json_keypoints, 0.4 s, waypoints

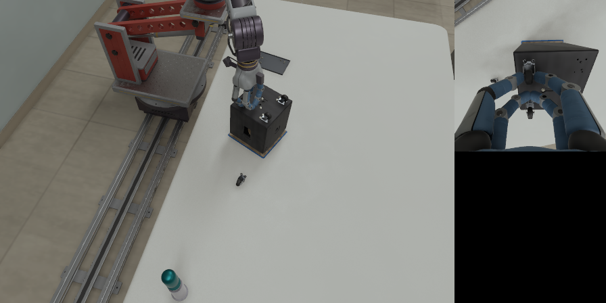R 650 -683 203, 9 -4 -100, 39 92 0, 13, tips 18 -16 146, 18 13 146, -18 5 145, -18 -6 145. Base. Camera 774 -1378 1001, -15 52 -84, 96 27 0
{"arm": {"points": [639.5, -678.5, 322.6, 643.5, -698.1, 203.1, 656.6, -667.4, 203.1], "thumb": [18.3, -16.0, 146.2], "index": [18.4, 13.3, 146.1], "middle": [-18.4, 5.3, 145.4], "ring": [-18.4, -6.1, 145.2]}, "base": [0.0, 0.0, 0.000]}

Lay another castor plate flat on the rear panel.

{"arm": {"points": [639.9, -678.2, 318.8, 646.4, -691.7, 199.3, 654.3, -673.3, 199.3], "thumb": [18.3, -7.7, 142.7], "index": [18.4, 0.9, 140.9], "middle": [-18.4, -5.1, 140.2], "ring": [-18.4, 4.7, 140.2]}, "base": [-0.1, 0.2, 0.000]}
